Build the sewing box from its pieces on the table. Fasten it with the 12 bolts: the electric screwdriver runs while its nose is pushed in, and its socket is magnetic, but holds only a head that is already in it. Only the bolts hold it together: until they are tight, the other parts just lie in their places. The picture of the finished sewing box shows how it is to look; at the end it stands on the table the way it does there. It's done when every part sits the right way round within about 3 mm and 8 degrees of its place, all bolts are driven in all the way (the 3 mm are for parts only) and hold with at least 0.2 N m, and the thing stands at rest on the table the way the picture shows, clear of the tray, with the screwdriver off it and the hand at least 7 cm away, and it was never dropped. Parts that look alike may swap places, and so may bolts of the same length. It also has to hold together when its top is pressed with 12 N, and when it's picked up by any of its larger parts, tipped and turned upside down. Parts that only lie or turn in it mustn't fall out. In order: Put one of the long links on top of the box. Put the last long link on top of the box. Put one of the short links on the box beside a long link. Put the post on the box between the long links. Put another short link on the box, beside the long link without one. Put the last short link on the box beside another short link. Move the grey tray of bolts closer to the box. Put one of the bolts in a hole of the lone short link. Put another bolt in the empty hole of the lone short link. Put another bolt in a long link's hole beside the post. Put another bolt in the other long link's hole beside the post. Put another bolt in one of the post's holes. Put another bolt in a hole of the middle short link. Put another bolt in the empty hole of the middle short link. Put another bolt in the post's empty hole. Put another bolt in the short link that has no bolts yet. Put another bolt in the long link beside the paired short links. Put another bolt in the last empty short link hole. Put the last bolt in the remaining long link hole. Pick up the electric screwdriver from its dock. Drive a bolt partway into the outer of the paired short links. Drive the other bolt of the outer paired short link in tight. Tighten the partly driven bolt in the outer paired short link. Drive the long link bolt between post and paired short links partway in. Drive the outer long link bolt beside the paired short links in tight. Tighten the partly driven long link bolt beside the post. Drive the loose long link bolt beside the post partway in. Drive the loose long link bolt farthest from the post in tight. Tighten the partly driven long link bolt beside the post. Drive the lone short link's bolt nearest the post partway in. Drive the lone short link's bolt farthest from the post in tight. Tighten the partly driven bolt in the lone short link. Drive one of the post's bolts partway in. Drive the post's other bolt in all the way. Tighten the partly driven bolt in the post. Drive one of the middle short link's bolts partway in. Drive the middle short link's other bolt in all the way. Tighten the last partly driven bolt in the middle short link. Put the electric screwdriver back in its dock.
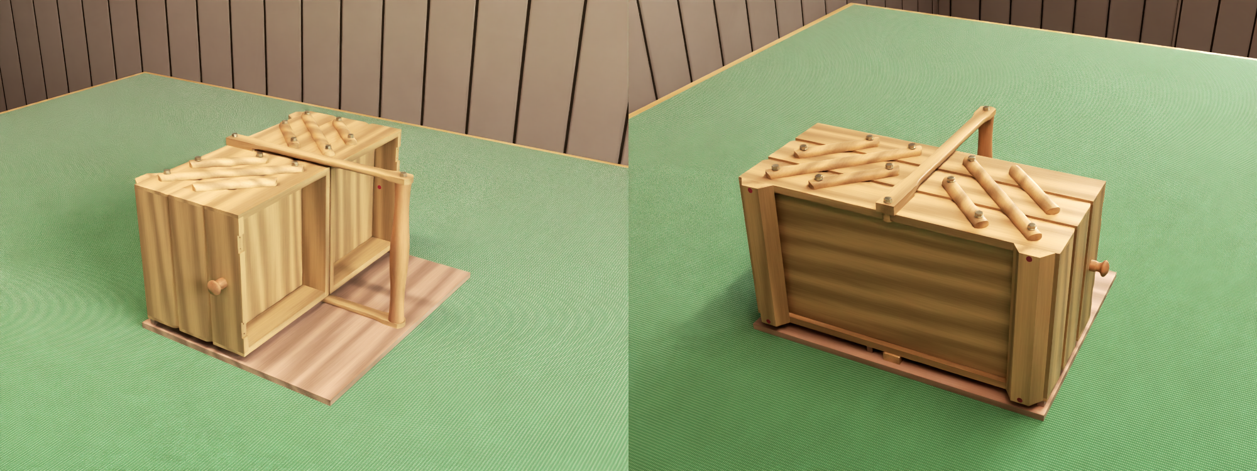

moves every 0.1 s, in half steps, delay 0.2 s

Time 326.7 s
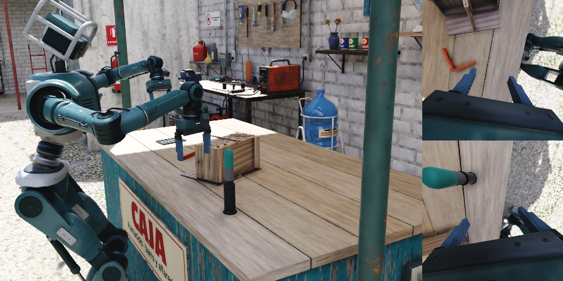C514 R484600615499600499431499427108e429565571 L433584764516594470412500453069e353551808

B495512543
B497508527
B499503512
B500504512
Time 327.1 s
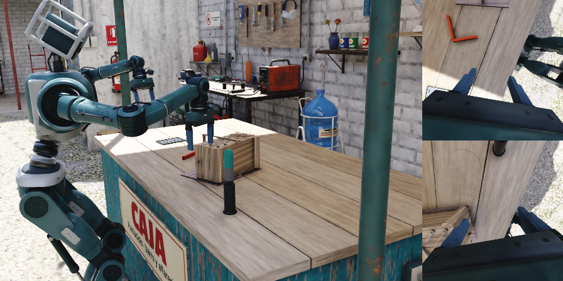C514 R486600643499600499443499418108e439565588 L414584782521594472420500440069e331551813

B500508525
B500514544
B500519558
B500522566
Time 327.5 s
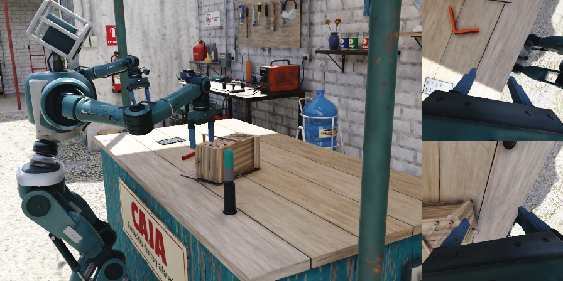C514 R488601652499600499448499415108e444565597 L407584788522594474423500436069e321551814

B499524570
B499523569
B499521564
B500517553
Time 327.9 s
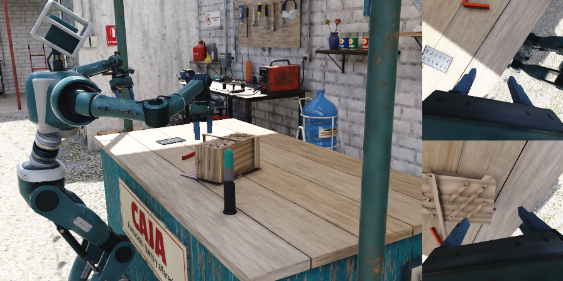C514 R486601690499600499465499406108e454565628 L381584807527594478437500422069e291551816

B500512539
B500507523
B500503511
B502504514
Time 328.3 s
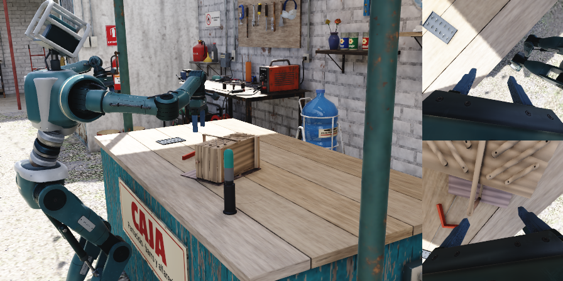C514 R481600717500600499479499402108e457565647 L360584818530594482449500414069e272551814

B504508529
B506514547
B507518560
B508521568
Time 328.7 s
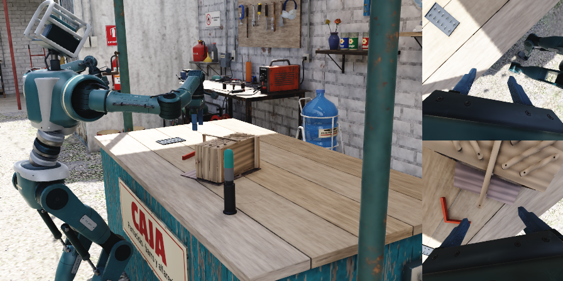C514 R479601727500600499485499401108e460565660 L352584821530594484454500411069e262551812

B508521571
B508521569
B507518562
B506515551
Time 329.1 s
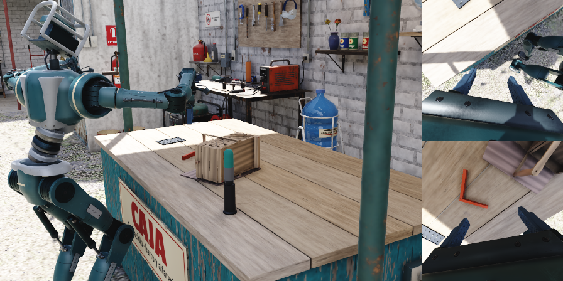C514 R465601764500600499504499400108e461565694 L323584831533594491473500404069e237551804

B504511536
B502506519
B501502510
B504503517
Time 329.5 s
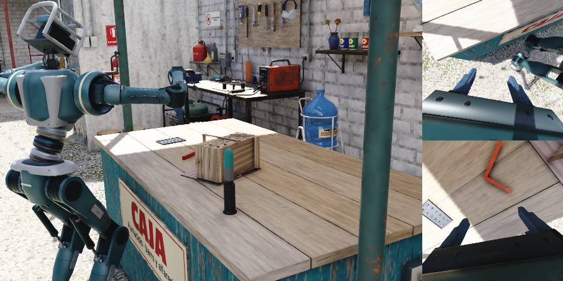C514 R452600787500600499518499402108e458565714 L302584834534594495486500401069e223551797

B508507533
B512512550
B514516562
B515517569
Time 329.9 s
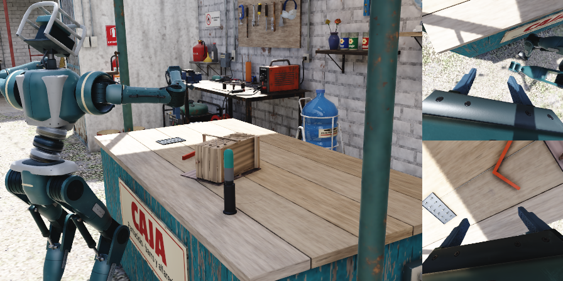C514 R447601798500600499524499403108e456565728 L294584834534594498493500400069e215551791

B516517571
B515516568
B513515561
B510512547
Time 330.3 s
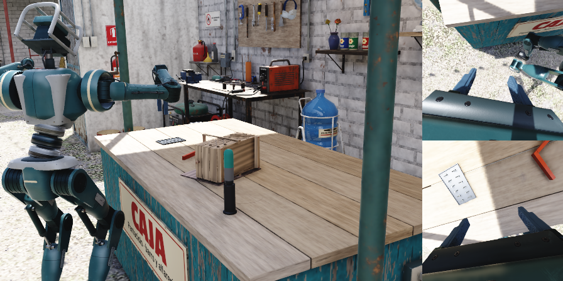C514 R423600828500600499543499410108e446565763 L266584834534594504512500401069e197551776

B507507532
B504503515
hold
hold
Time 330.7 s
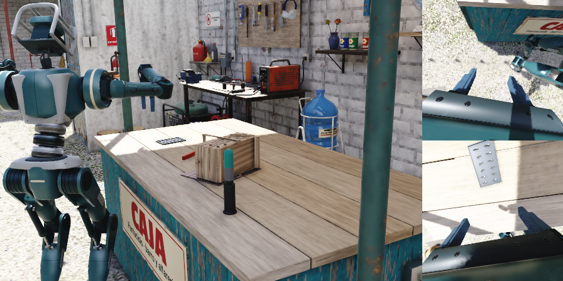C514 R405600845501600499554499416108e438565779 L248584831534594509525500403069e189551767

hold
hold
hold
hold
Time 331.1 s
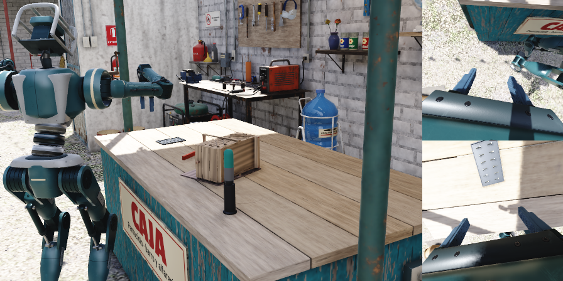C514 R405600845500600499554499416108e438565779 L249584831533594509525500403069e189551767

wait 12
R507506505
R516516510
R534534518
R549548526
R563558533500498500500
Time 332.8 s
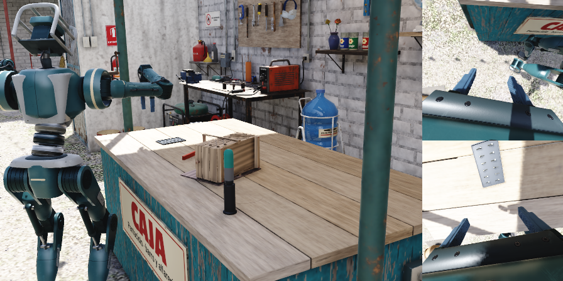C514 R408603846500600499554499416108e438566779 L249584831533594509525500403069e189551767

R571564536
R573566538
R568568536502498499500
R564566534
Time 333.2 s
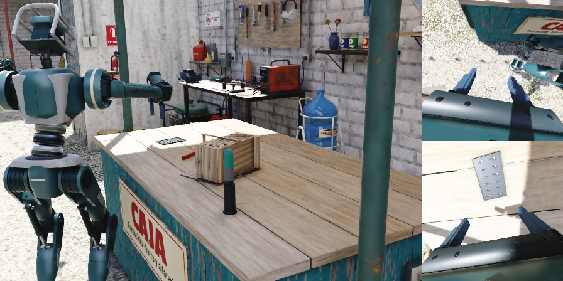C514 R421615853500600499555499416108e437569780 L249584831533594509525500403069e189551767

R562560531
R547544523
R529528515
R514512507
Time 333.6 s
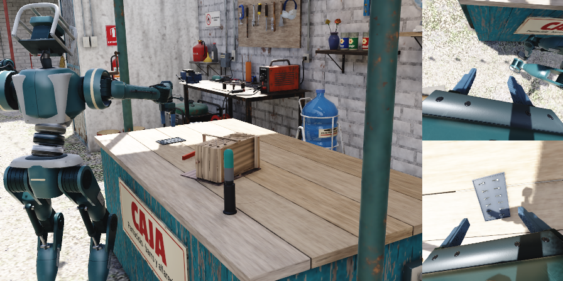C514 R434628860500600499556499417108e432572785 L249584831533594509525500403069e189551767

hold
hold
hold
hold
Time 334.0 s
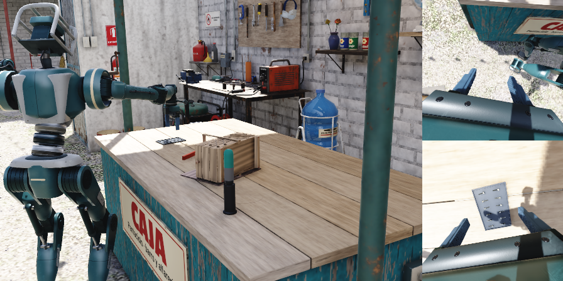C514 R437631861500600500556499417108e431572786 L249584831533594509525500403069e189551767

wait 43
R500502500
R497512497
R493526495
R489546494
R488556492
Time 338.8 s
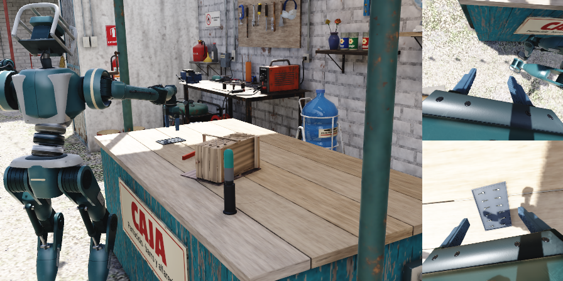C514 R436633860500600500556499417108e431573785 L249584831533594509525500403069e189551767

R488552492
R490542495
R496532498
R499528498
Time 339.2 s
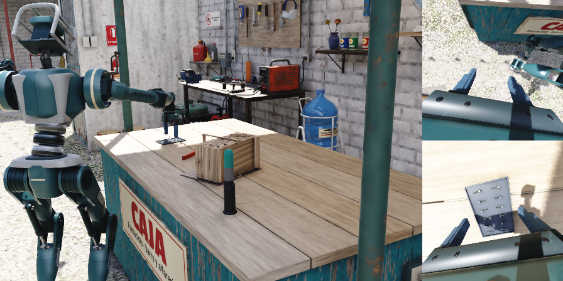C514 R434643859500600500555499417108e430578785 L249584831533594509525500403069e189551767

R500522500
R500518497
R502510499
hold
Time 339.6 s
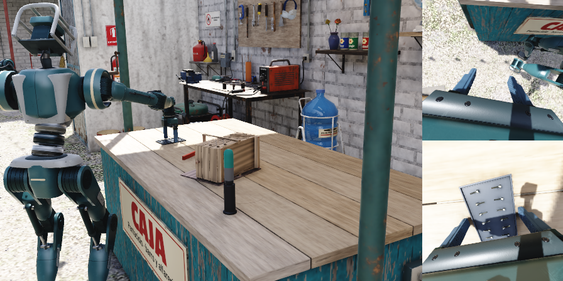C514 R434648859500600499556499417108e429580785 L249584831533594509525500403069e189551767

hold
R500498500500502500472
hold
R500500500500500500500
hold
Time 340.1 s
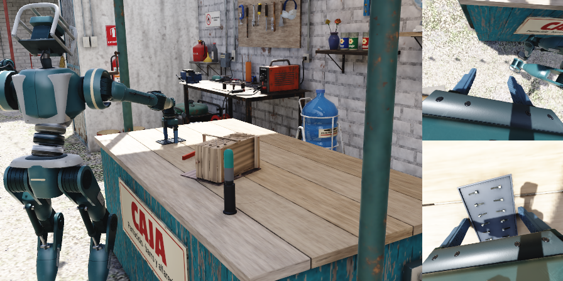C514 R434649859500600499555499416103e429580785 L249584831533594509525500403069e189551767

hold
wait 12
R500494500
R500482500
R492464497500498500500
